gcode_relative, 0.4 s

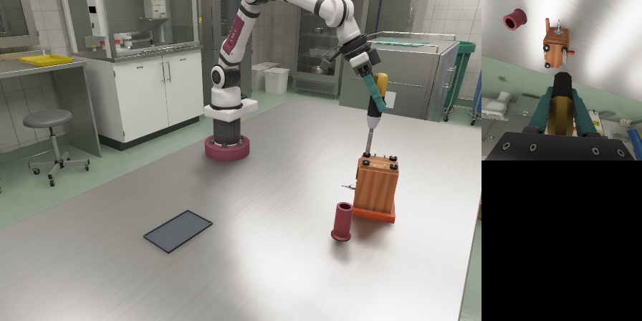R 539 -55 291, 50 14 -85, -28 96 0, 34. Camera 745 -935 530, -53 73 -43, 81 59 0

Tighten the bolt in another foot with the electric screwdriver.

G91 G1 X0.1 Y0.0 Z-6.5 A0.0 B0.0 C0.0 S0.5
